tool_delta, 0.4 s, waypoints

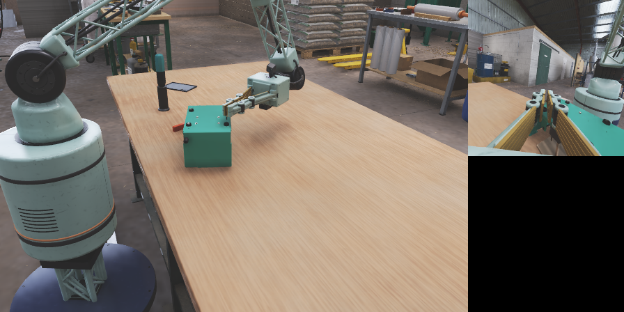R -9 373 1011, -61 5 -79, -79 1 61, 5. Base. Camera 538, 0 46 89, 100 0 0

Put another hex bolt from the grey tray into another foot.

R498501500501499500501
